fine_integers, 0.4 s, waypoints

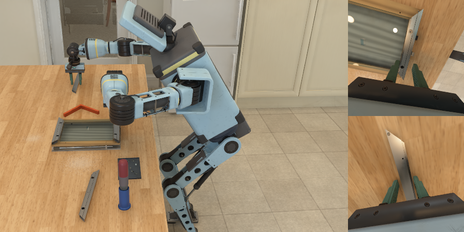R 637 -500 19, 0 0 -100, 100 -3 0, 40. L 389 123 108, 0 0 -100, -100 0 0, 34. Base. Camera 345 1801 1043, -12 -87 -48, -99 12 4
63668,-50000,1939,-22564,-21806,-12,3955,38869,12320,10756,-22158,22251,10,3393,0,0,0

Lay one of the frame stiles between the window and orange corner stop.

63691,-49976,2025,-22565,-21810,1,0,38872,12326,10752,-22159,22252,18,3393,-7,7,0
